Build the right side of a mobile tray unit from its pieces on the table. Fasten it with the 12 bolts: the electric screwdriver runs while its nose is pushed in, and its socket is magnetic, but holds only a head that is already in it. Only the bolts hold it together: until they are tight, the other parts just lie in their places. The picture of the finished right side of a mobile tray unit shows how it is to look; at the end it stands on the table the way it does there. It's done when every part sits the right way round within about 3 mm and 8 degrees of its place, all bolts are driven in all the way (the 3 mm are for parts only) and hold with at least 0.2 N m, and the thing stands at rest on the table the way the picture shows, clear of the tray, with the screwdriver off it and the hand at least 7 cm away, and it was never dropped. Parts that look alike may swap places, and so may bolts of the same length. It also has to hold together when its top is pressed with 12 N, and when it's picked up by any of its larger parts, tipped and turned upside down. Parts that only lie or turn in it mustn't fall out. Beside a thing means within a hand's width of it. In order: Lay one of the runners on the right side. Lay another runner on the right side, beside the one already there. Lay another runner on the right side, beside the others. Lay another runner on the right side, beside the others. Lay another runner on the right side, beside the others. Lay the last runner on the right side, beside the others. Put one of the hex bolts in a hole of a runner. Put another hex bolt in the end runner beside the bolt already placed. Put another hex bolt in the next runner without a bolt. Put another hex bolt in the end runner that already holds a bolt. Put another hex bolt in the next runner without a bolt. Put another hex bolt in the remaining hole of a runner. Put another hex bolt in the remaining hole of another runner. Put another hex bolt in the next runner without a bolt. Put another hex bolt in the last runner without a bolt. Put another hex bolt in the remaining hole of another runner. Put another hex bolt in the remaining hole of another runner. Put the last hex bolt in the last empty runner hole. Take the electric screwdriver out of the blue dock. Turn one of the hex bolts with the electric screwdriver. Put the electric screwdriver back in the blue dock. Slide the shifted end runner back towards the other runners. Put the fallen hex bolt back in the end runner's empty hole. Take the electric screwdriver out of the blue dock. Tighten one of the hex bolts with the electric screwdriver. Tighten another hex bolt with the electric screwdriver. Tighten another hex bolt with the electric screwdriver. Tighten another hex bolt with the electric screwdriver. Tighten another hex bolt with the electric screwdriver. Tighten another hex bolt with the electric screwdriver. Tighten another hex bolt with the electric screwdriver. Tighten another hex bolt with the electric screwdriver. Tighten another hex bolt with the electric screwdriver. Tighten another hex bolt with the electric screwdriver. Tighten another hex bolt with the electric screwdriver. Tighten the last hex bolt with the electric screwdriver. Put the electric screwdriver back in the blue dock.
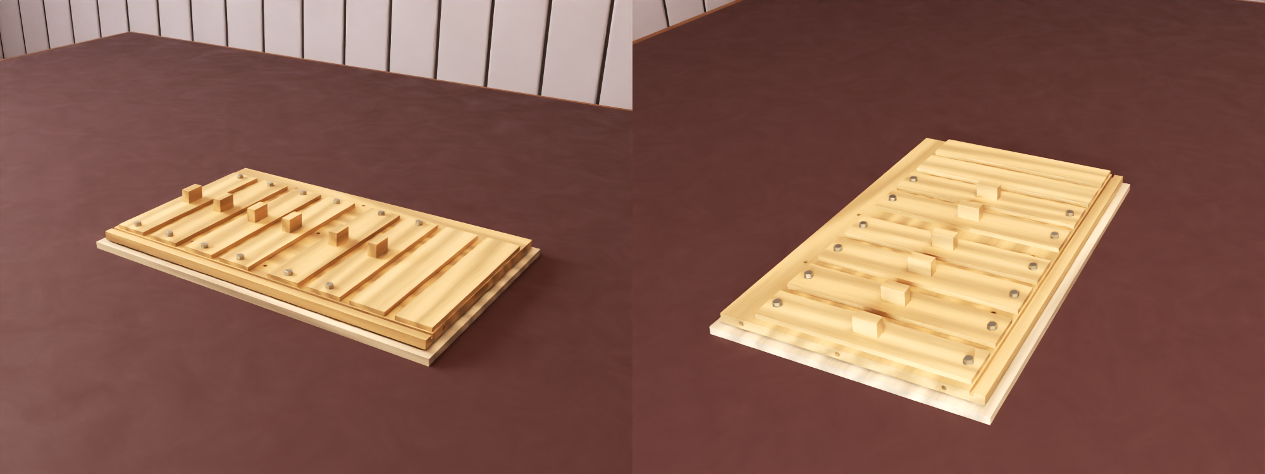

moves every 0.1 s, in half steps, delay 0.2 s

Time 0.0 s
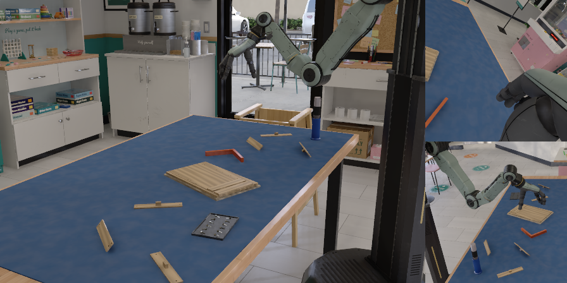C517 R529580775501600498402500479115t519487648i527625649m505626650r484626645e606575738

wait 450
Ri499500500m500494500r500499500
Ri496500500m500466495r500479501
Ri494500500m501437471r500444487
Ri494500499m502441450r502428452
Rm503466449r503451440
Rr502481455
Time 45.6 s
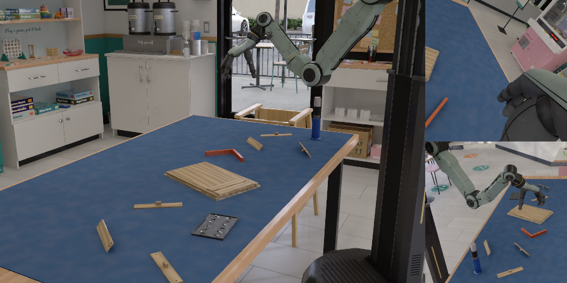C517 R529580775501600498402500479100t519487648i523625649m505587642r483598645e606575738

hold
Rm500499497r500499492
Rr500501496
Ri499501500
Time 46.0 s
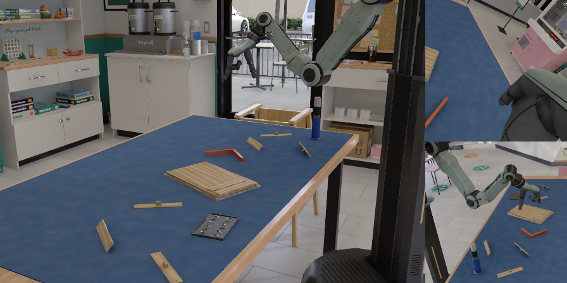C517 R529580775501600498402500479080t519487648i520620650m508553591r486548584e606575738

R503506501t500503501i499498500
R505518502497500499500t500507501i500494500
R510536502496498500500t500510501i500491500
R515556504496498500500t500511500i500491500
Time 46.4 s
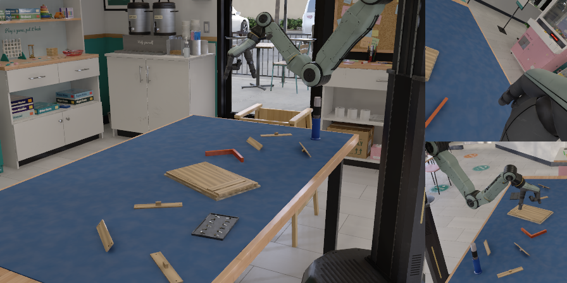C517 R529581775501600498402500479079t520488648i519620650m508552590r486549580e606575738

R520574506493498499500t500510500i500490500
R528588507492498497500t500510500i500490500
R530594508492498497500t500510500i500489500
R528596509490496498500t500511500i500490500
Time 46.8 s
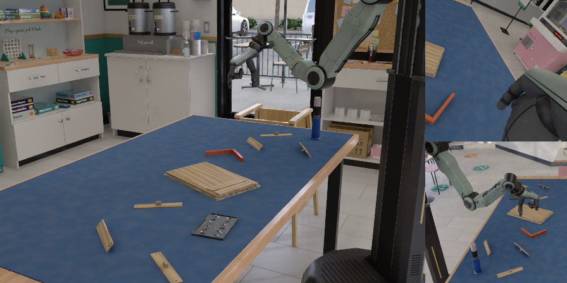C517 R532593776502600493403500478059t520501649i519607650m508552590r486549580e611578735

R528598507490496498500t500511500i500489500
R529598504492498497500t500510500i500489500
R529598506492498497500t500510500i501489500
R528594507492498497500t500510500i501489500
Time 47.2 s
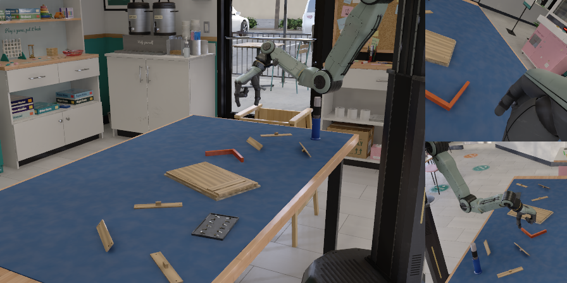C517 R538614777504599485403500475040t520514649i520594650m508552590r486549580e617582733

R523586507493498499500t500510500i500494500
R520574508495498498500t500510500i500495500
R515554508495498498500t500504499i500492498m500500499r500500499
R511536504t501515496i503481495m500500497r500500496
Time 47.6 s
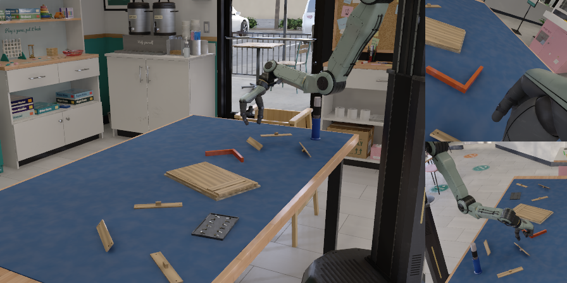C517 R544635778506597478404500473021t520526649i521581650m508552590r486549580e620583733

R505518502t502524492i504474491m500500496
R504506498t502519494i503483494m500500496r500500496
Rt499490504i497517505m500500503r500500503
Rm500500503
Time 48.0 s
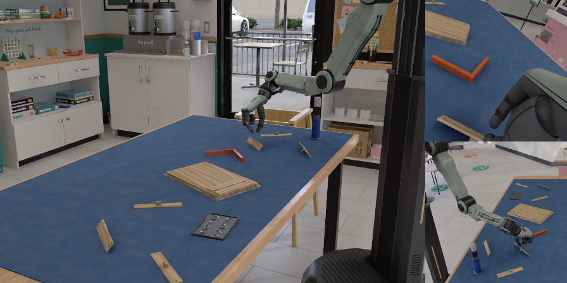C517 R547644779507597476404500472000t521543645i523562645m508552587r486549577e620582735

R498500501
Rm500500501
Rt500499500
hold
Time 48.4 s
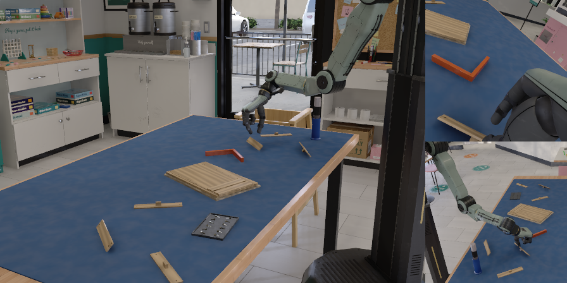C517 R547644779507597476404500472011t520535649i520577650m508552589r486549580e620582735

hold
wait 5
R494510505
R476532516501498502500
R469542519
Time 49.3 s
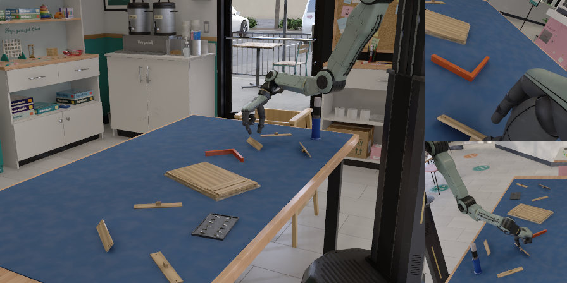C517 R547644779507597476404500472012t520534649i520578650m508552590r486549580e620582735

R481536511501498502500
R495522503t500504500i501496500
R499510498t500502500i500498500
Rt500507499i501494499m500500498r500500498
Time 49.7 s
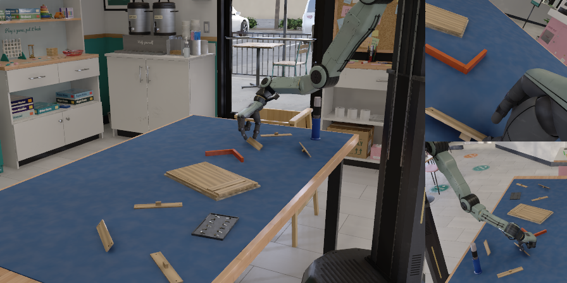C517 R542653782507597476404499471012t520534649i520578650m508552590r486549580e615577741

R495504498t500507498i500495498m500500496r500500496
R493504499
R492504497m500500496r500500496
R491504495m500500496r500500497
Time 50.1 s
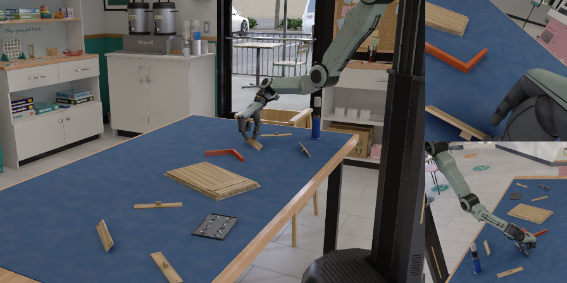C517 R542653782506597477404499471007t520536649i521572649m508552587r486549577e615577741

R491506495t499505499r500501497
R491508495t499505499i500499500m500500496r500501497
R488504494t500505499i501497499m500500496r500501497
R488498494t500504499i500496499r500501497
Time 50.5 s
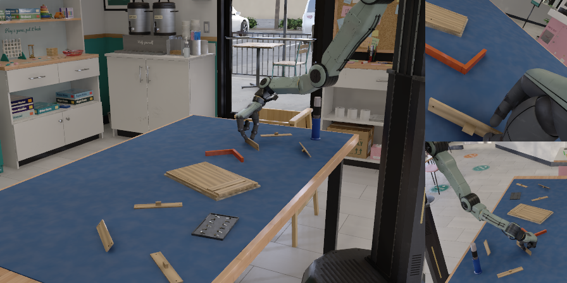C517 R540653781506597477404499471002t520541647i522571648m508552583r486549573e614577741

R488498493t500504499i500496499m500501497r500501497
R486500493t500501500i500500501m500501497
R487502495t500502500i500499500r500501498
R490504498t500501500r500501500
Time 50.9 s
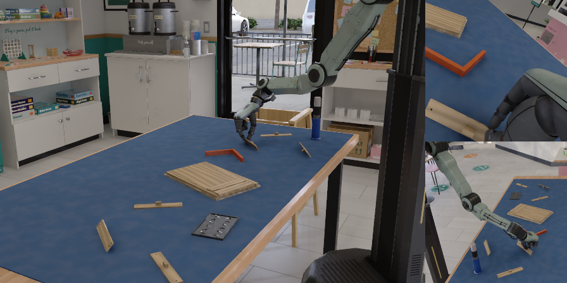C517 R537653780506597477404499471000t520546646i522567647m508553578r486551569e613576741

R496506500t500497501i500503501m500498503r500499504
R500508500t499491502i498509502m500499509r500497508
R502506499t499486502i498513502m500499511r500499508
Rt500493501i499506501r500499507
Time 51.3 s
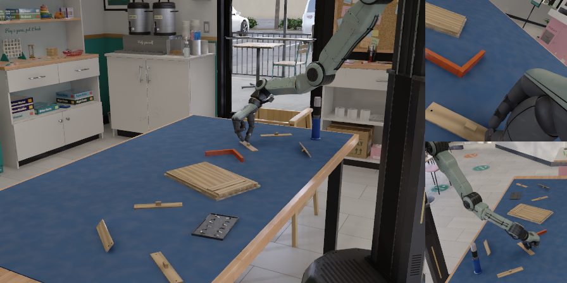C517 R536654780506597476404499471000t520545647i522568648m508552579r486550571e611575742

Rt500494501i499505501m500501505
R498500501t500498500i500502500
R496498500t500495500i499505500
R496494497t500498500i500501500
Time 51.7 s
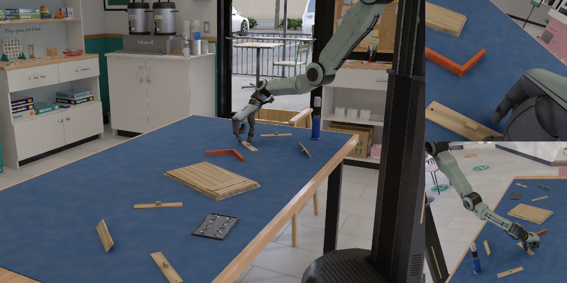C517 R536655780506597477404499471013t520534649i520579650m508552589r486549579e611575742

R498486496t500496500i499504500
R501478497i500502500
R503472501
R505476496500504500500t500504500i500496500
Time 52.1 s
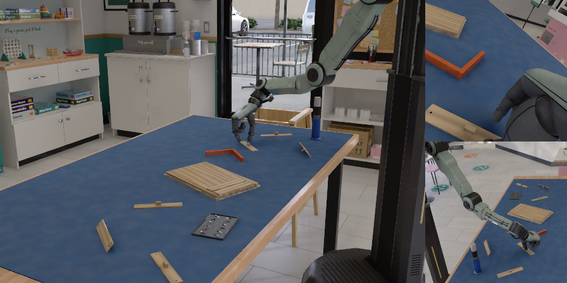C517 R535653780506597477404499471018t519530649i520582650m508553590r486549579e611575741

R507484488497514504500i500495499m500500499
R510492480495522507500t501508499i501492498m500499496r500500497
R513496476495524509500t501510498i502490498r500500496
R513498481497520508500m500500496
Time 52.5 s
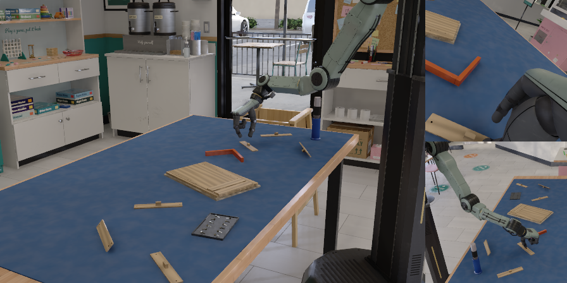C517 R536648778502597476403497478014t519533648i520579650m508553589r486549579e615579737

R506500490t500506499m500500496r500500497
Rt500504499i500497499m500500496r500500497
Ri500497499m500500496r500501497
Rt500503500m500500496r500501497
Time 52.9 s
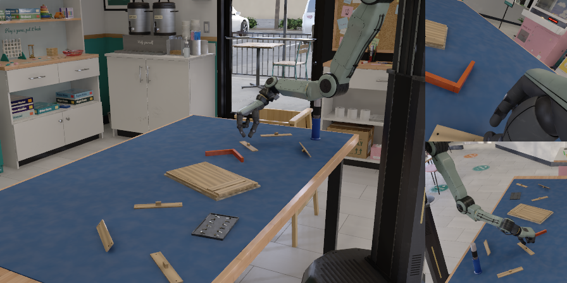C517 R538648774495597474401492489000t520542647i522570648m508552583r486549574e622585729

Ri500498500m500500496r500501497
Rt499492503i499508503m500500503r500499503
Rm499500511r500499507
Ri499507502
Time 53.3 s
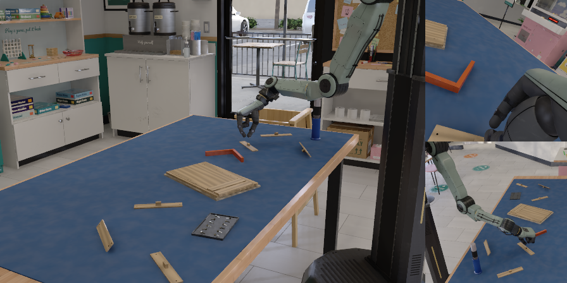C517 R538648774495596474401492489000t520545647i522567647m508552579r486550571e622585729

Rt500498500r500500505
hold
hold
hold
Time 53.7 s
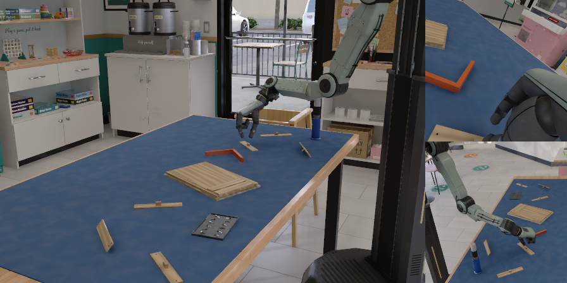C517 R538648775495596474401492489008t520537649i521576650m508552590r486549579e622585729

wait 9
R500498500
R498494501
R498490501500498500500
R498486501
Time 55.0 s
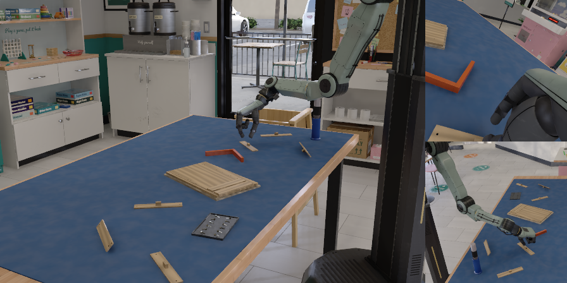C517 R538648775495596474401492489008t520537649i521576650m508552590r486549580e622585729

R498484501500496500500
R498486501
R497488499
hold
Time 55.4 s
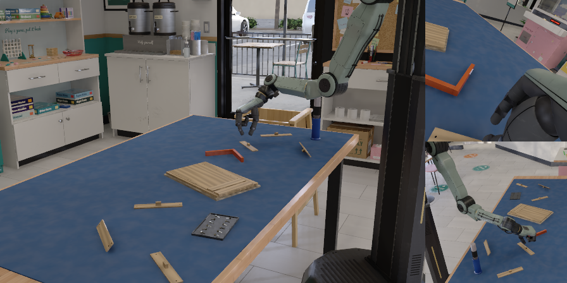C517 R537644775496597474401492487008t520537649i521576650m508552590r486549580e621584730

R500498500
hold
hold
hold
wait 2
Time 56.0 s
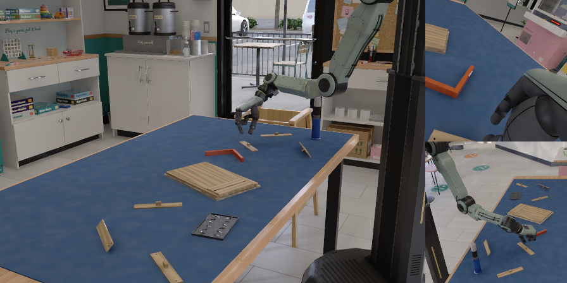C517 R537643775496596474401492487008t520537649i521576650m508552590r486549580e621584730

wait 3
R500506500
R500514500
R500524500
R500534500
R500536500
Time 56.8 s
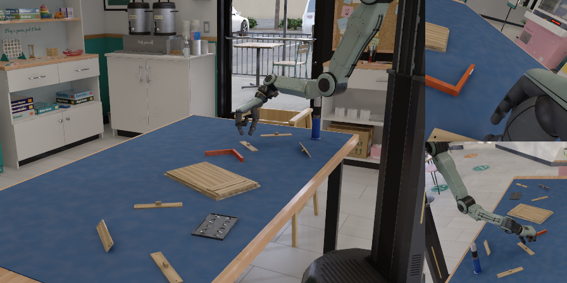C517 R537646775496596474401492486008t520537649i521576650m508552590r486549580e621584730

R500532500500500500500
R500524500
R500514500t500501500i500499500
R500506500t500504500i500496500
